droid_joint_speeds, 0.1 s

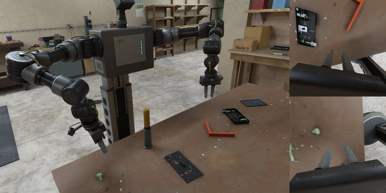R joints 91 62 -114 108 -57 1 -129, 451 -381 92, 4 23 -97, -99 11 -1, 43. L joints 102 43 -115 110 -71 2 -55, 488 309 155, 1 0 -100, -51 -86 0, 27. Torso joints 744. Base. Camera 1142 -629 624, -75 53 -39, 59 80 -5

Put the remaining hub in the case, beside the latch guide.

[0.15, -0.44, -0.28, -0.81, -0.23, 0.08, -0.34, 0.61, 0.08, 0.00, 0.02, 0.02, -0.06, 0.08, 0.02, 0.75, -0.039, 0.000, 0.000, 0.00]
